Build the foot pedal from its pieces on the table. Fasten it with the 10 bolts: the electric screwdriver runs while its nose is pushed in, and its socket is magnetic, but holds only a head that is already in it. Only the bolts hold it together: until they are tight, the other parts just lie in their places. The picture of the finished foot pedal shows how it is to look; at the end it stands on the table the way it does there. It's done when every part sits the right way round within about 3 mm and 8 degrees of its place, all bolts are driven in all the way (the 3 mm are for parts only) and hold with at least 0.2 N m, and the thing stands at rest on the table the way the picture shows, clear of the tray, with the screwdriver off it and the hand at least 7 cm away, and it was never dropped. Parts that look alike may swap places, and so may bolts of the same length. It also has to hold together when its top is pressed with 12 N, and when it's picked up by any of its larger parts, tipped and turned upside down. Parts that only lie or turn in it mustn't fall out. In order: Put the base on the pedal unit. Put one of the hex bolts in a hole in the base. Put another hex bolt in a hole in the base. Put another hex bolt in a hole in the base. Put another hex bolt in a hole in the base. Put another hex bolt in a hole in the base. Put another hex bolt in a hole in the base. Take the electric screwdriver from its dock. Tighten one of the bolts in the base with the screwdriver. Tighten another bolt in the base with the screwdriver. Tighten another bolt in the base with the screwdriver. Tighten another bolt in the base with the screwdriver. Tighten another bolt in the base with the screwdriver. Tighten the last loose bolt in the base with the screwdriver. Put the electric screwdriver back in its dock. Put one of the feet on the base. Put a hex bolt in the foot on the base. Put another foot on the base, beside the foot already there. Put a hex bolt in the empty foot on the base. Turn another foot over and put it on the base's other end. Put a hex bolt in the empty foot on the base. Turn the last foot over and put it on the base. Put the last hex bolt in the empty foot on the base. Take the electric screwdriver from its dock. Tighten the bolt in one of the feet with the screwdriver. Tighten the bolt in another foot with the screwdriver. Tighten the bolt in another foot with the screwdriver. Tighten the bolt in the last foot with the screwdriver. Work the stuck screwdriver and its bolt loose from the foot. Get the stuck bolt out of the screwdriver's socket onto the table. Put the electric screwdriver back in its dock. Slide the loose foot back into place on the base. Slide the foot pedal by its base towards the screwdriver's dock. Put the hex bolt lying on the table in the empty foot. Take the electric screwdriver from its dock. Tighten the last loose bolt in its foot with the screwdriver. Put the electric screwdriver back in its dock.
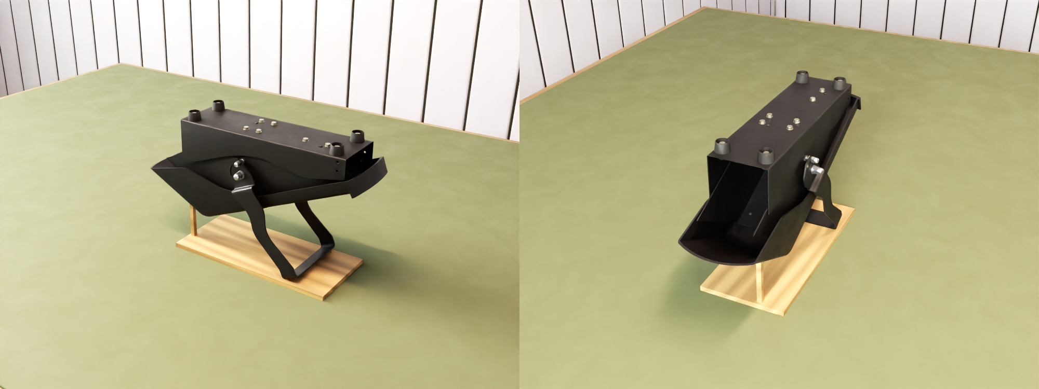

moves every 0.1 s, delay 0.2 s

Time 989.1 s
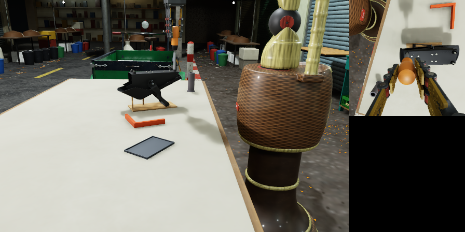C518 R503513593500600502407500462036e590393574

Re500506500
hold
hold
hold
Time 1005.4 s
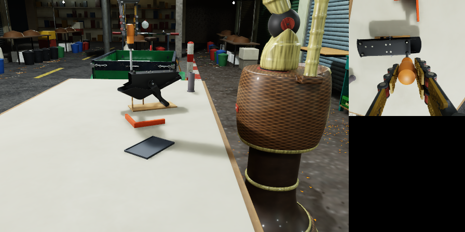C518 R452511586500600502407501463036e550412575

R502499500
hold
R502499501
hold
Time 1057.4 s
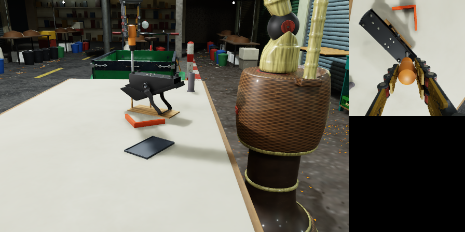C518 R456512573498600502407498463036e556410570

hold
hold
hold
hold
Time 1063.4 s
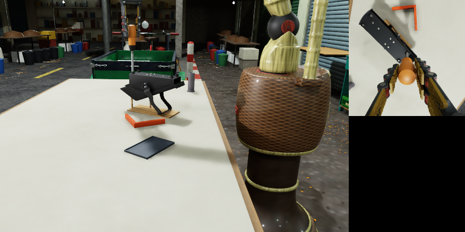C518 R456512573498600502407498463036e556410570

hold
hold
hold
hold
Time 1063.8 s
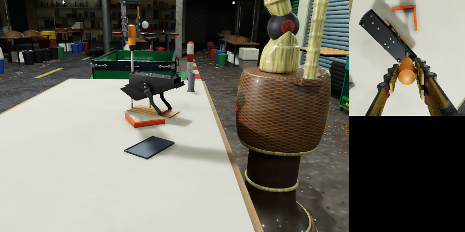C518 R456512573497600502407498463036e556410570

hold
hold
hold
hold
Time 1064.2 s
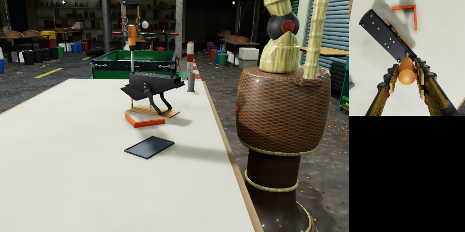C518 R456512573498600502407498463036e556410570

hold
hold
hold
hold
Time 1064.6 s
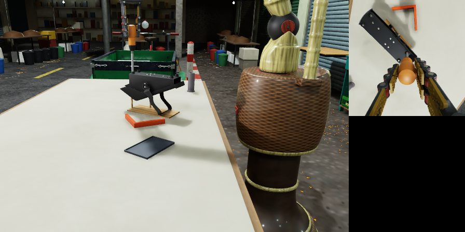C518 R456512573498600502407499463036e556410570

hold
hold
hold
hold
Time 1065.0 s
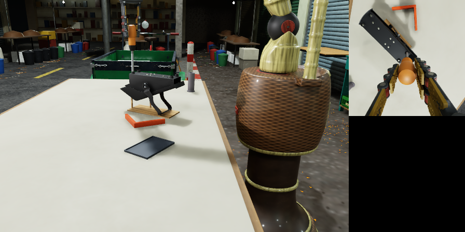C518 R456512573498600502407498463036e556410570

hold
hold
hold
hold
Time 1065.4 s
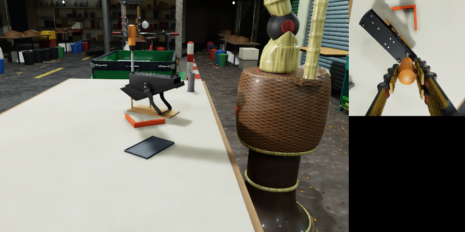C518 R456512573497600502407498463036e556410570

hold
hold
hold
hold
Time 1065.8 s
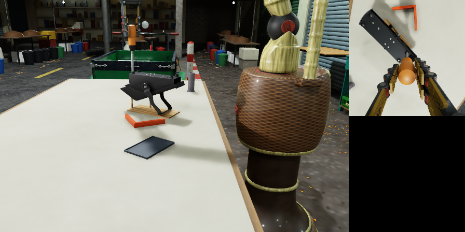C518 R456512573498600502407498463036e556410570

hold
hold
hold
hold
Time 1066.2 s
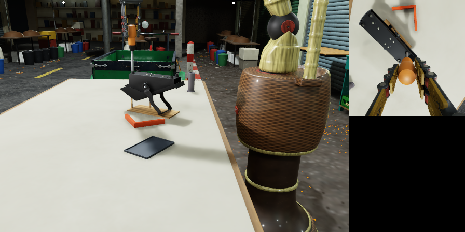C518 R456512573498600502407498463036e556410570

hold
hold
hold
hold
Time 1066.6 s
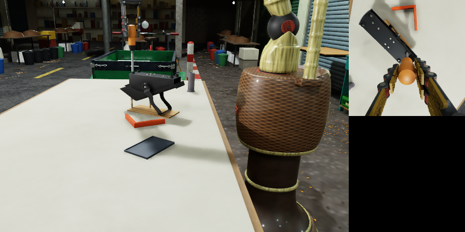C518 R456512573498600502407498463036e556410570

hold
hold
hold
hold
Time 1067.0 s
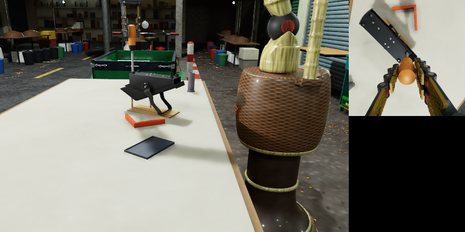C518 R456512573498600502407499463036e556410570

hold
hold
hold
hold
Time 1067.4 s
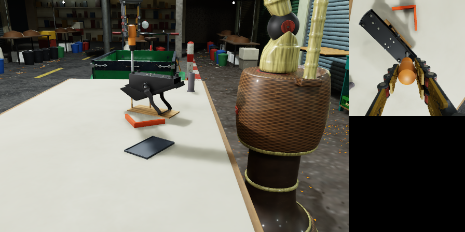C518 R456512573498600502407498463036e556410570

hold
hold
hold
hold
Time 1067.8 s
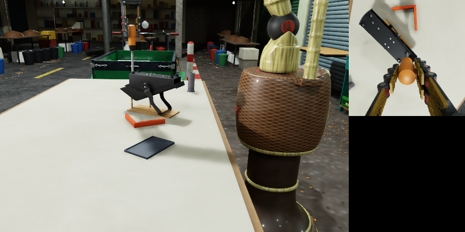C518 R456512573498600502407498463036e556410570

hold
hold
hold
hold
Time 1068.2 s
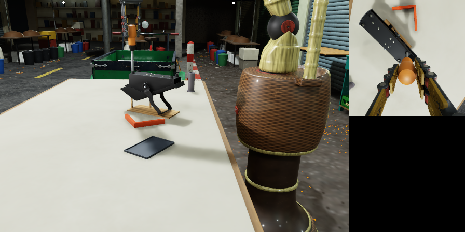C518 R456512573498600502407498463036e556410570

hold
hold
hold
hold
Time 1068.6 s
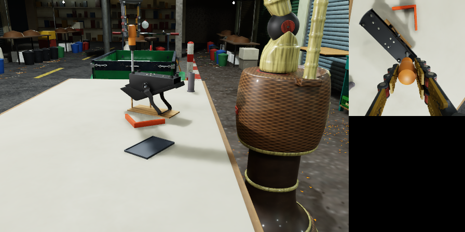C518 R456512573498600502407498463036e556410570

hold
hold
hold
hold
